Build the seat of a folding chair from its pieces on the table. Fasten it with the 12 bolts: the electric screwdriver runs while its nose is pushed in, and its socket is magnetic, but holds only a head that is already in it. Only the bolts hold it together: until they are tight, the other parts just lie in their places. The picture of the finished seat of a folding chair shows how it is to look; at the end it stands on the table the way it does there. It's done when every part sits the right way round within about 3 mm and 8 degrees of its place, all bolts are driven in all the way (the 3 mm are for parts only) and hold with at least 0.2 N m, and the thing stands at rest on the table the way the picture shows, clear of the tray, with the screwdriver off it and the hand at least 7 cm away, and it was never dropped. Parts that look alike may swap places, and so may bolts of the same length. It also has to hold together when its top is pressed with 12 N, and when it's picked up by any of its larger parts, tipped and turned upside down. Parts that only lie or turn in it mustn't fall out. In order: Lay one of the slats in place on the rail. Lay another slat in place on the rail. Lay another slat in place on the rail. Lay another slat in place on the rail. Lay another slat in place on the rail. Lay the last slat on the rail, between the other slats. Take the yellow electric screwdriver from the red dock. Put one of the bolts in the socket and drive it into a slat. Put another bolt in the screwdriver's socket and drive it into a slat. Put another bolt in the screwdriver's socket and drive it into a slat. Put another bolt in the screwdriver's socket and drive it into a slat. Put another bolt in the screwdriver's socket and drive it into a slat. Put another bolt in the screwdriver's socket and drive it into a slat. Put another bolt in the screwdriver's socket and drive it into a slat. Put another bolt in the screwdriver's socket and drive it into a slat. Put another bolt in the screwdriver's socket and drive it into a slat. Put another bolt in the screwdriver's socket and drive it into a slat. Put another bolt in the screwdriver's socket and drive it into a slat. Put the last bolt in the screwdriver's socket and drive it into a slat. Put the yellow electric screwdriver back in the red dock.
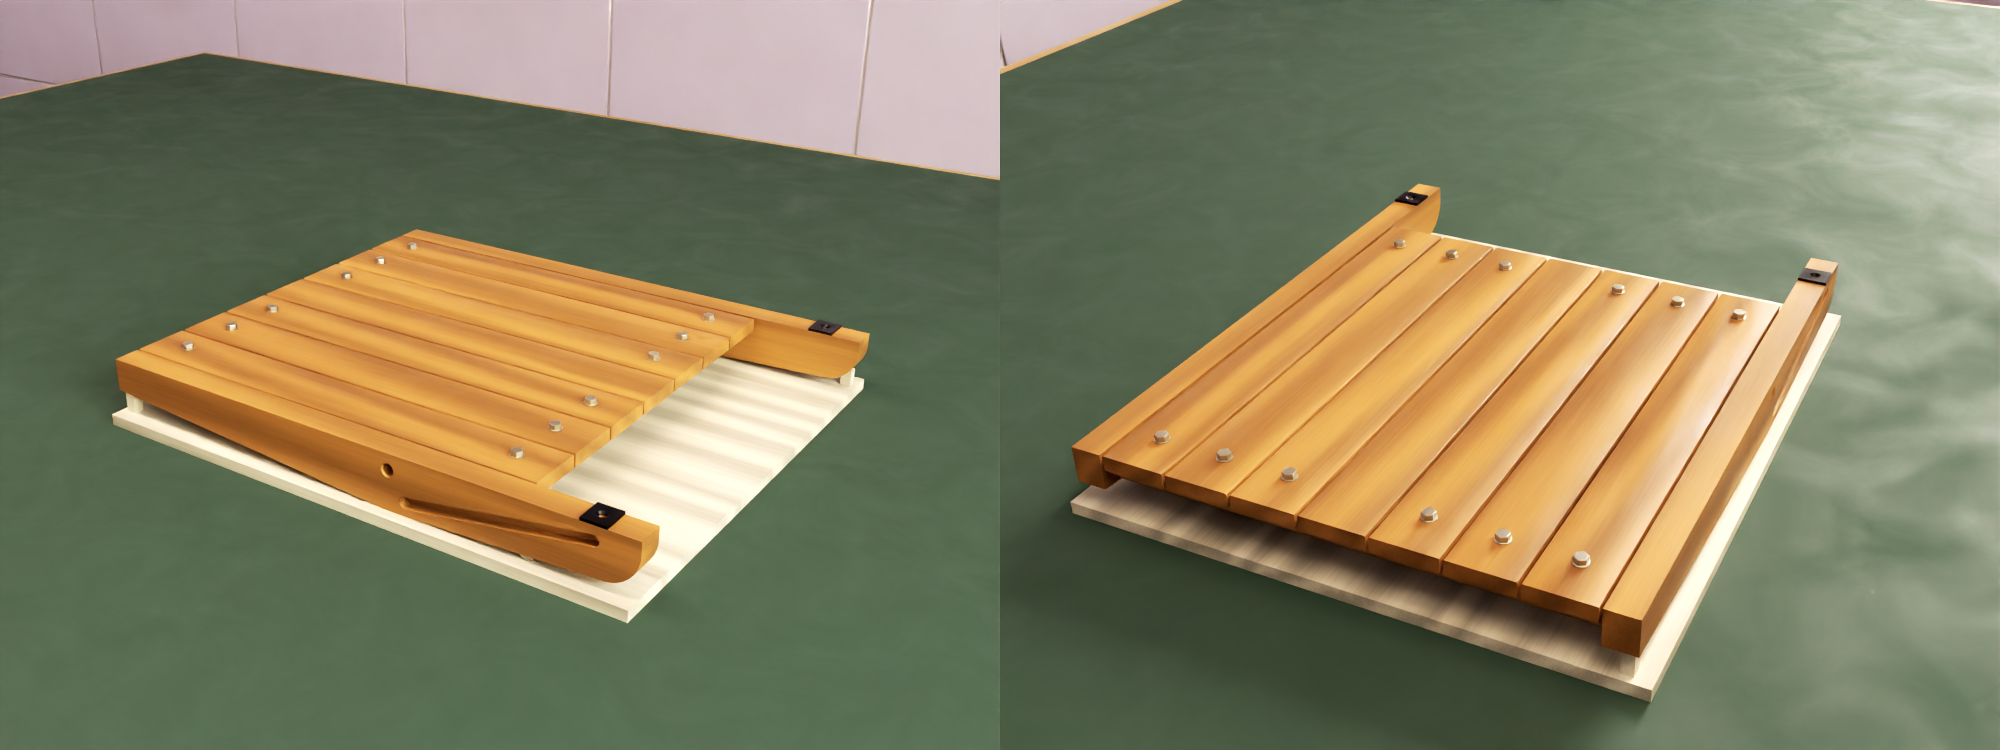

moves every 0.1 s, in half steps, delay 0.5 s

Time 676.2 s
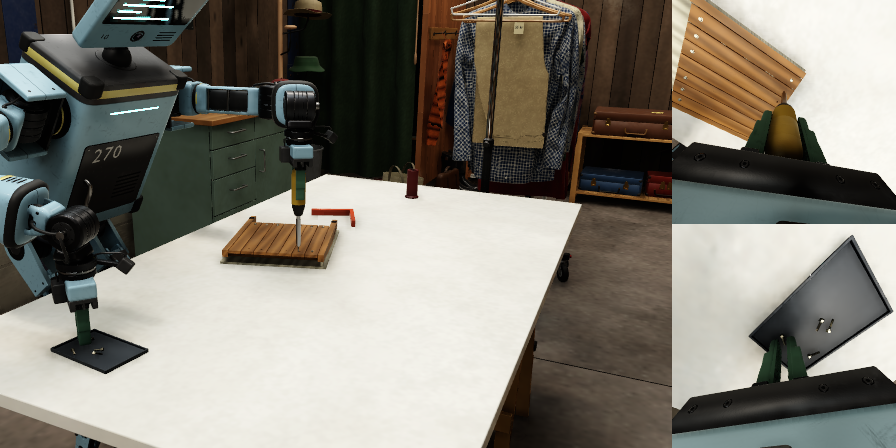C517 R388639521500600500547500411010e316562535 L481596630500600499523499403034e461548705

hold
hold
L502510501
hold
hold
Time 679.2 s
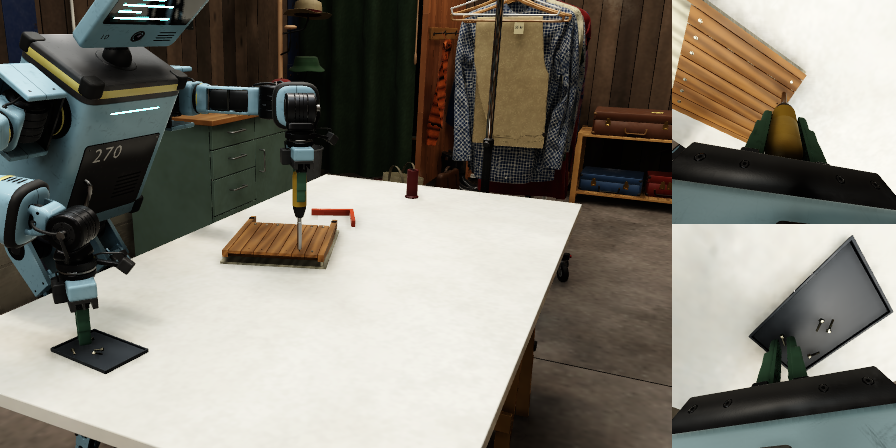C517 R388639521500600500547500411010e316562535 L481597630500600499523499403034e461548705

L501500498
hold
hold
L500498500
hold
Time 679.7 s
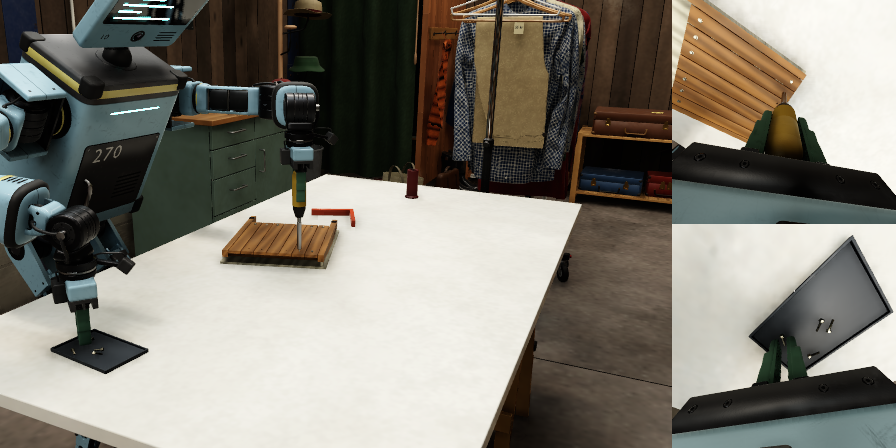C517 R388639521500600500547500411010e316562535 L481597630500600499523499403034e461548704

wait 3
R500500500 L500500500
R502498501 L500504500
L498506499
R503502500 L500510500
R503504500500500500490 L500512500
hold
R500502500 L502510501
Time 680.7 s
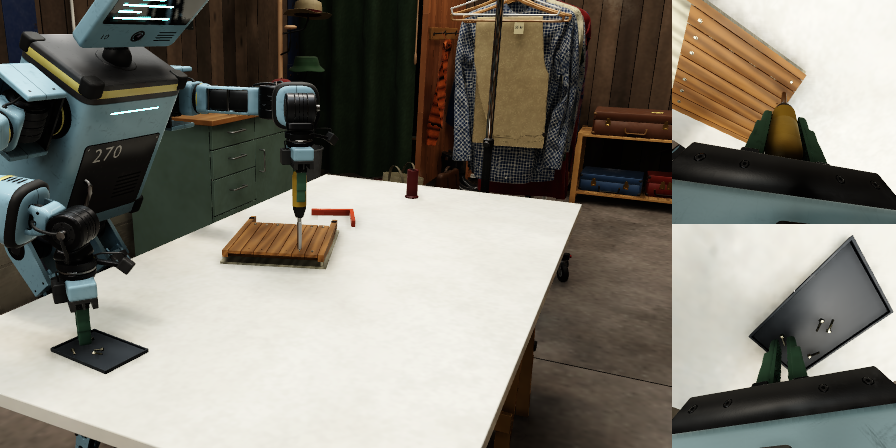C517 R388639521500600500547500412010e316562535 L481597630500600499523499403034e461548705

hold
L500510500
L500510500
hold
L500510500
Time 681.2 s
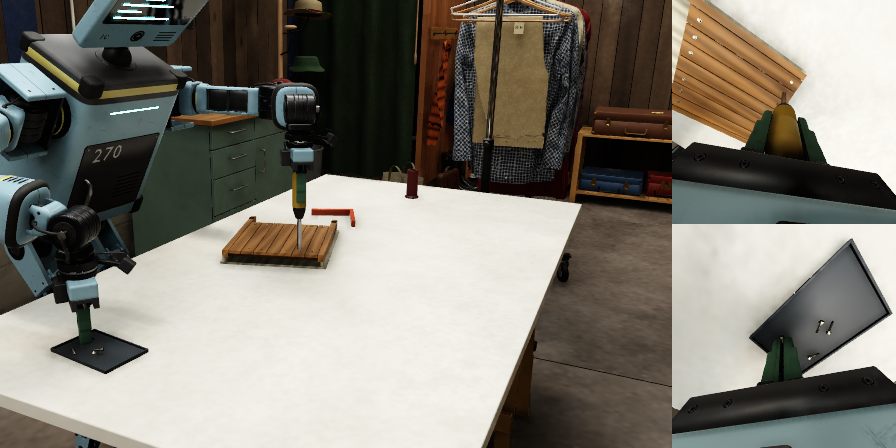C517 R389639521500600500547500412002e316562535 L481598630500600499523499403034e461548705

R500496500
R501480498 L500512500
R506460502501498498500
R516452519508496496500
R526456539515492494500
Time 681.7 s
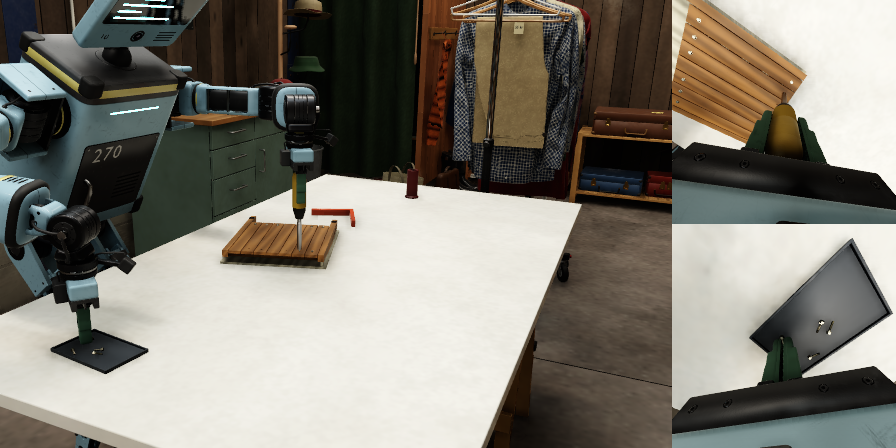C517 R389639521500600500547500412002e316562535 L481598630500600499523499403034e461548705

R539470559523488490500
R546484572528486486500
R549492579529486484500 L500512500
R549492579529486482500
R551492578529486482500
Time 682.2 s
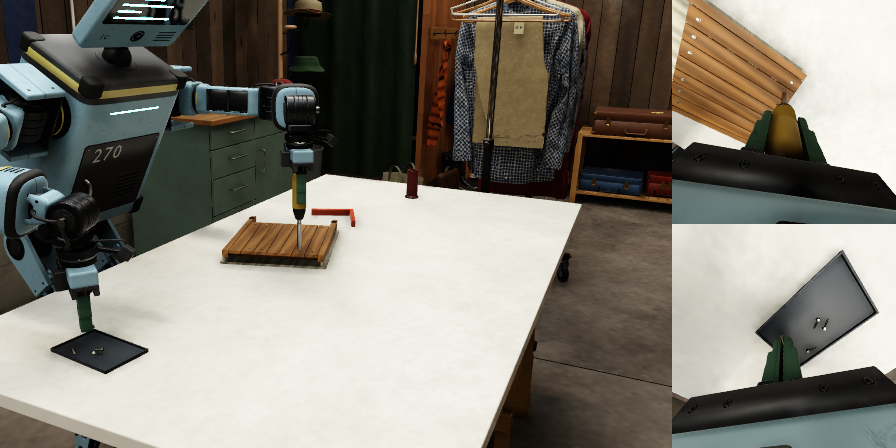C517 R391630524502600504548502413002e315560535 L481598630500600499523499403034e461548705

R552490574527486480500e524512501
R552490574527486480500
R552490574527488480500
R550490577528488479500 L499510502
R547488577527488478500
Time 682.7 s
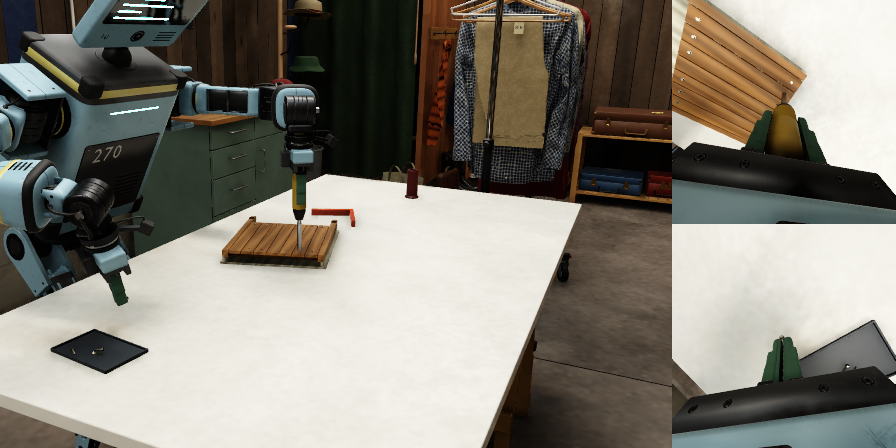C517 R403626544514595529561515422002e320564535 L481599630500600499523499403034e461549705

R545484576525488476500
R547482575525490476500 L500510500
R544482575525490476500e526526509
R544484575525490476500
R547482575525492476500
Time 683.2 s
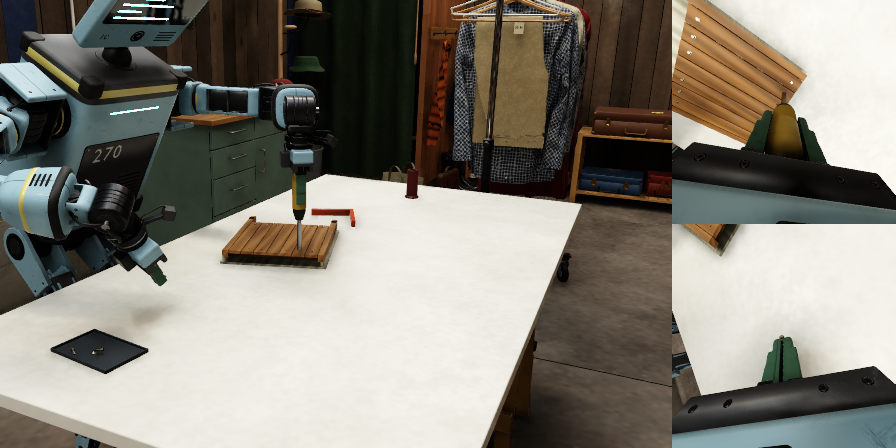C517 R417623565525580554573521435002e327570537 L481599630500600499523499403034e461549705

R548484573526492475500
R548484573525494474500 L500510500
R547482575525494474500
R548482573522494474500 L500510500
R546484569522496474500
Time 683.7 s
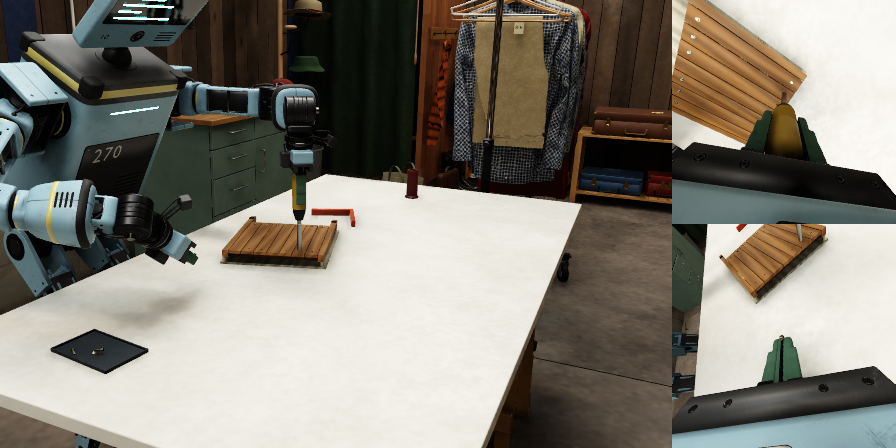C517 R429619586534558574584517448002e335578540 L481599630500600499523499403034e461549705

R541486563521498478500e533542537
R531490553516498482500 L500510500
R519494534511498486500
R511498518508500493500
hold
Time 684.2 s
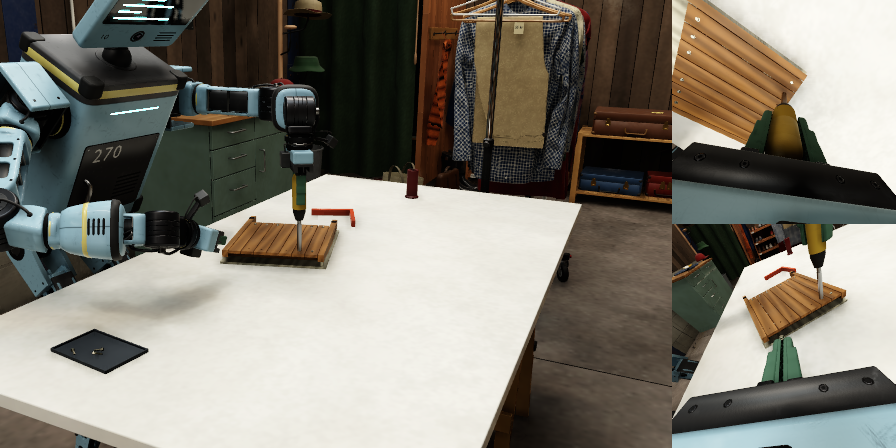C517 R442614606540531586590507456002e345592549 L481599630500600499523499403034e461549705

L498510499
R500500500500500500500
hold
hold
hold
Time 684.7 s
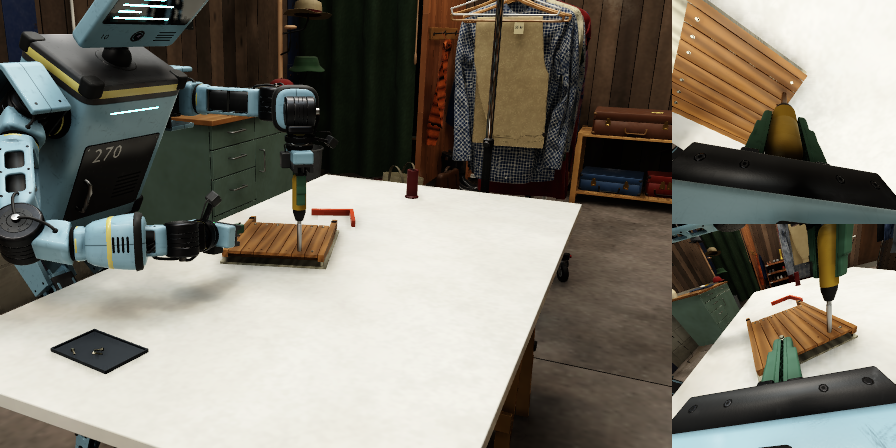C517 R448612616542515590591501458002e349598555 L481599630500600499523499403034e461549705

hold
hold
hold
hold
hold
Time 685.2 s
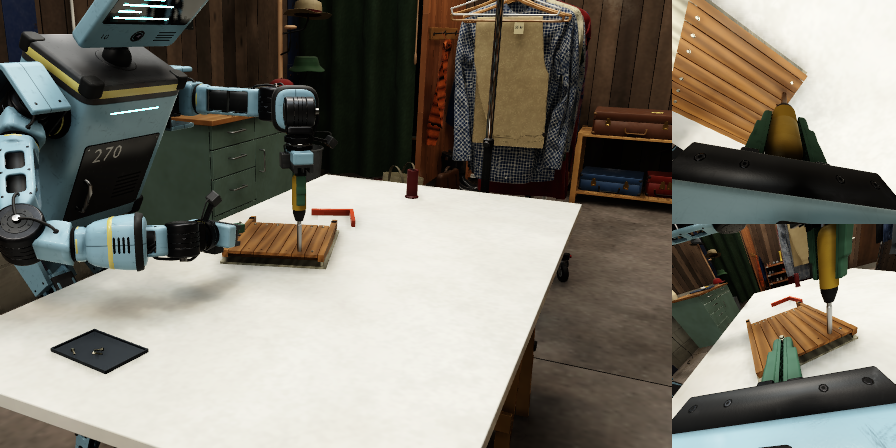C517 R448611617542515590591501458002e349598555 L481599630500600500523499403034e461549705

hold
hold
L500506500
L500498500500498500500
L497492500500494500500
L500490500500488500500
L500486500499488502500
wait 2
R500502500
